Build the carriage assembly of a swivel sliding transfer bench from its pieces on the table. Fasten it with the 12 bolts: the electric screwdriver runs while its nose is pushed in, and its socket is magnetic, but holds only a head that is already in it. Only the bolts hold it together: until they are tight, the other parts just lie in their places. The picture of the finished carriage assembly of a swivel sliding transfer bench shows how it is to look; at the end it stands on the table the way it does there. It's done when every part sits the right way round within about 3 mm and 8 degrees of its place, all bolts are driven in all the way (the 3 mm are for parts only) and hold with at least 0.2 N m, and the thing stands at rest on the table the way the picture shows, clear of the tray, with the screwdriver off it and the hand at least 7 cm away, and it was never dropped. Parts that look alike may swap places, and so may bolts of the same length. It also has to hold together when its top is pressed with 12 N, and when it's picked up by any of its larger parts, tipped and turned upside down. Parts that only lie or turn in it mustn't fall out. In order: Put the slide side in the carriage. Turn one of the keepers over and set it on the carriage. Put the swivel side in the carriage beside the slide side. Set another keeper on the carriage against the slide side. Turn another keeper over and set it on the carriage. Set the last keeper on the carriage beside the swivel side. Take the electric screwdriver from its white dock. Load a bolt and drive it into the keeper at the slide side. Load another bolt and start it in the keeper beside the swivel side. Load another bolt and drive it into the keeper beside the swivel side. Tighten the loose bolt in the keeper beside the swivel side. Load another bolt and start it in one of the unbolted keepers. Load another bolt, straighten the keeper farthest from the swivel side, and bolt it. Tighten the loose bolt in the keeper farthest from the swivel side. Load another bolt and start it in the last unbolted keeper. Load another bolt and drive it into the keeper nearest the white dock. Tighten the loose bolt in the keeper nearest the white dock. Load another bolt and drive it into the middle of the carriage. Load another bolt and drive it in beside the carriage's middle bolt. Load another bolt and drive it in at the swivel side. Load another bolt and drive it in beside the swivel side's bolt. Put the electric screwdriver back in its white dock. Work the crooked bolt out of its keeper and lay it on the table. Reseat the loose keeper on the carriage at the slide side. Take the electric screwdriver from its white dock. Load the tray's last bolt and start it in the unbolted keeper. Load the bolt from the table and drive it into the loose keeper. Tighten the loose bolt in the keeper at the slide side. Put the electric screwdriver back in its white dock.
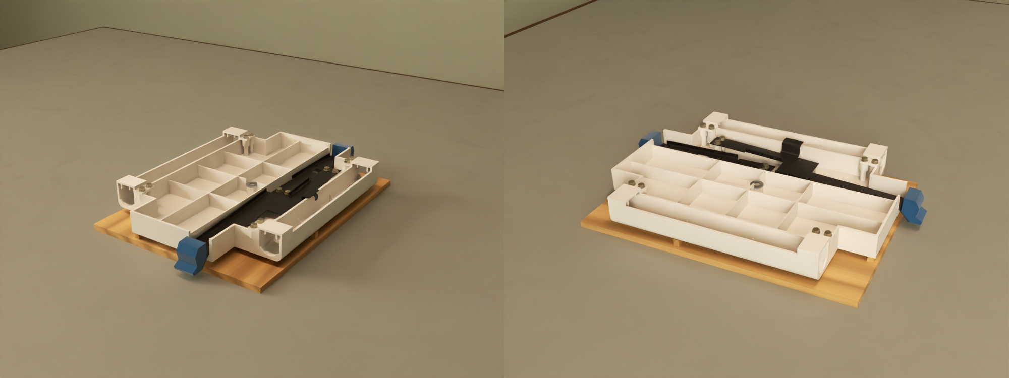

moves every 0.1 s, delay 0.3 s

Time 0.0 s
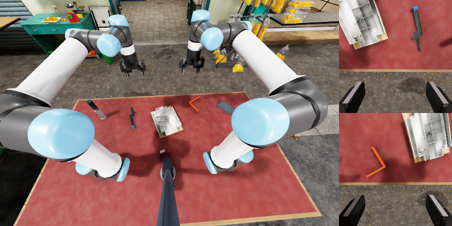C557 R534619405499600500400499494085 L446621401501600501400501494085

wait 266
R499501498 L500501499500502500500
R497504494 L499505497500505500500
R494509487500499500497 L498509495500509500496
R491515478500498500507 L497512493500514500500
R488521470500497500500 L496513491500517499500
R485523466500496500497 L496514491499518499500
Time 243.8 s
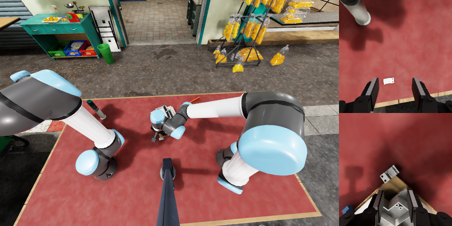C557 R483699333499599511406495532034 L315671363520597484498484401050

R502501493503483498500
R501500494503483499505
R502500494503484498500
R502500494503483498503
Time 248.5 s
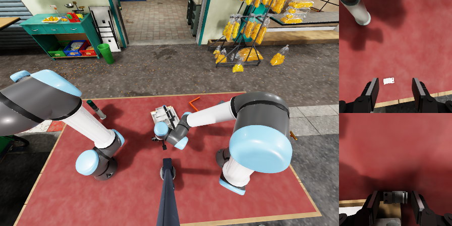C557 R484711329494598518404500471050 L315671363520597484498484401050

hold
R500500500500500500460
hold
hold
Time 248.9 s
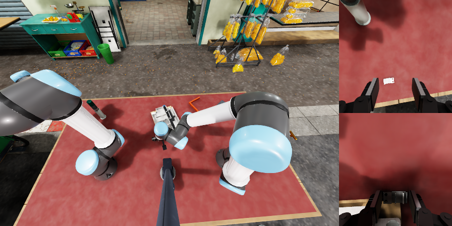C557 R484711329494598518404500471041 L315671363520597484498484401050

hold
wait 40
R500497500 L502500503499499499500
R500491500 L505501509497498498500
R500481500 L510501519495497497503
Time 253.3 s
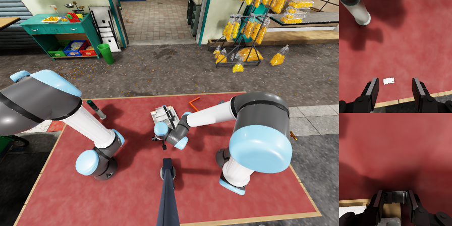C557 R484711329494598518404500471034 L315671363520597484498484401050

R500470500 L516501530491496495500
R496464505502499501500 L521502538489495494494
R491462513505498503500 L524502543487493493500
R487470521508496504500 L524501543487493492500
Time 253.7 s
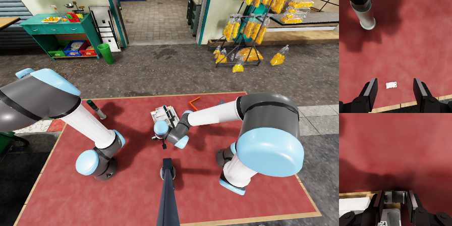C557 R484703329494598518404499471034 L320671371525594477502476403053

R482478528511494506500 L524502543487493491500
R479486531513493508500 L525502542487493491497
R479489532515492509500 L528502543486492491500
R480490531515492509500 L530502541485492492500
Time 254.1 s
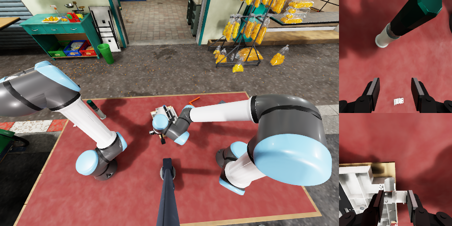C557 R479690337486595528406497465034 L330671390538585463508457410047

R480491531515492509500 L532503537485493492500
R479491532514492509500 L535503533484494491497
R478491532514493509500 L537503529484494491500
R478490532514493509500 L541503524484494492500
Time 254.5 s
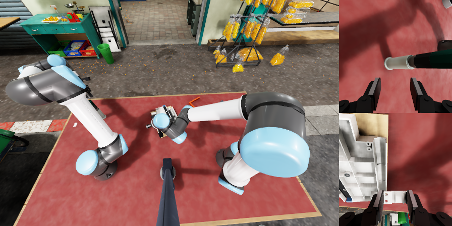C557 R469685351471584545412495453034 L344672408551570450511438423044

R478490532515492509500 L544502517483494492500
R478490532515492509500 L545501510483494492497
R479490533515492510500 L547501505483495492500
R479489533514492510500 L550500501483496493500
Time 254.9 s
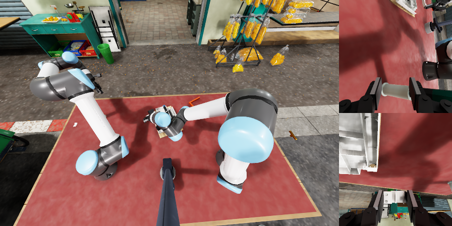C557 R460680365456570556419495442034 L362673418562551440509420441041

R480489532514492509500 L548500497483496493500
R479489532515492509500 L549500494483497493497
R480490530514492509500 L549501492484497494500
R483492525512494508500 L551502491484497494500
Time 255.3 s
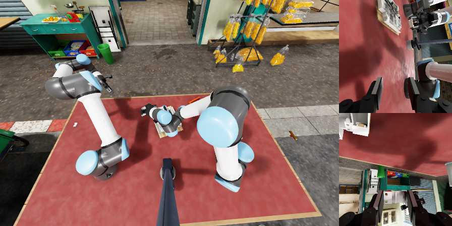C557 R450674381439548563428499431034 L386674418570525433502406467035

R488495517508496506500 L550501491485497494500
R493498510505497504500 L550501490485498494497
R497500504 L546500489486498495500
R499500501 L540500487489498496500
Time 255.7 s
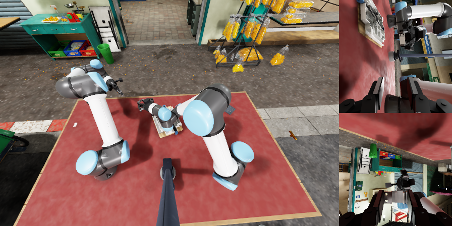C557 R444671390431533564433503426034 L405674414573506432496401487035

L532498483494498498500
R500500500 L524497483497499499500
L518498486
L510499491
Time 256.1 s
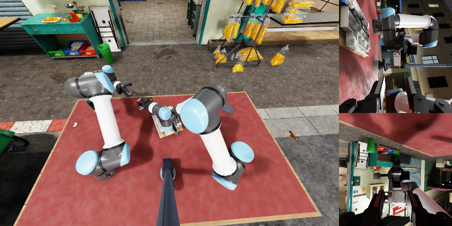C557 R443671391429531564434503425034 L423674408574491434491400503032

R500500500
hold
L500500500
hold
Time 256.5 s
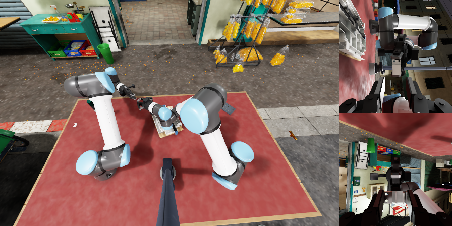C557 R443671391429531564434503425034 L428674404575490434490401504032

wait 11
L502500498
L505499495500499501503
L510497490
L514496486500499501493
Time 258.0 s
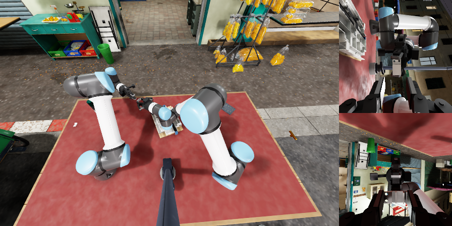C557 R443671391429531564434503425034 L428674404575490434490401504032

L515496486
L512497488
L509498491
L507499493500499501500
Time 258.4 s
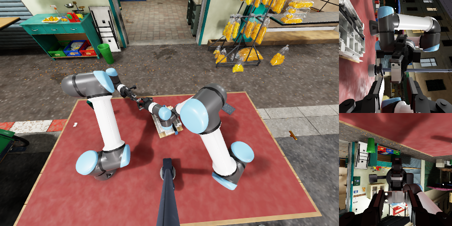C557 R443671391429531564434503425034 L434672398576491435491400504030

L506499495
L505499497
L503500498
hold
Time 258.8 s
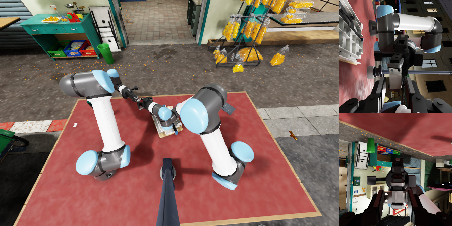C557 R443671391429531564434503425034 L437672395576491436492400504029

hold
L500500500500500500495
hold
hold
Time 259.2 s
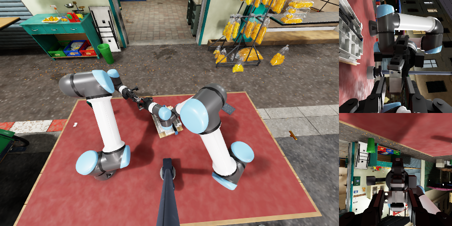C557 R443671391429531564434503425034 L438672394576491436492400504029

hold
L500500500500500500476
hold
hold
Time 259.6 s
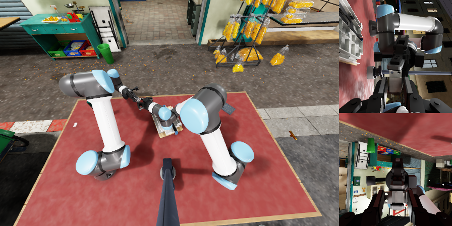C557 R443671391430531564434503425034 L438672394576491436492400504018

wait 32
R500500500500500500515
hold
hold
hold
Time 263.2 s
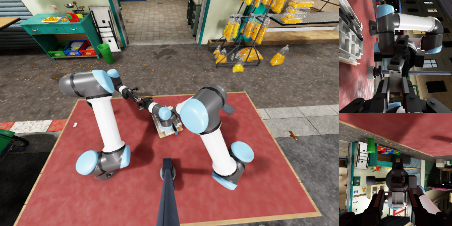C557 R443671391429531564434503425034 L438672394576491436492400504017

hold
hold
hold
hold
